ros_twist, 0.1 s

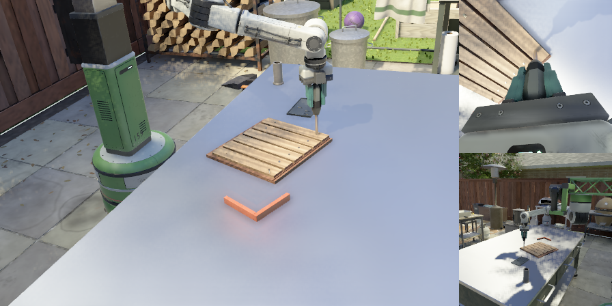R 887 -149 903, 0 0 -100, 79 62 0, 31. Base. Camera 1340 -1515 1559, -44 75 -50, 89 45 -10

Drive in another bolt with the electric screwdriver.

twist: {linear: {x: 0.007, y: 0.001, z: 0.001}, angular: {x: 0.00, y: 0.00, z: 0.00}}
gripper: {position: 0.000}
cmd_vel: {linear: {x: 0.000, y: 0.000}, angular: {z: 0.00}}
